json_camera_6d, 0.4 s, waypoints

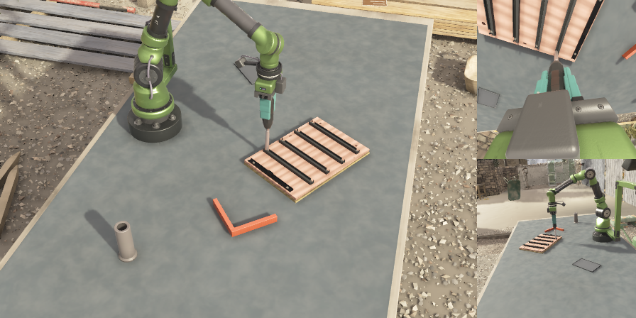R 82 -137 1714, 1 74 67, -36 63 -69, 30. Camera 1203, -2 -75 -66
{"arm": {"position": [0.082, -0.137, 1.714], "rotation": [0.934, 0.236, -0.268, -0.357, 0.628, -0.691], "gripper": 0.030}}

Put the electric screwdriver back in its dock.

{"arm": {"position": [0.081, -0.139, 1.712], "rotation": [0.948, 0.208, -0.242, -0.319, 0.637, -0.701], "gripper": 0.000}}
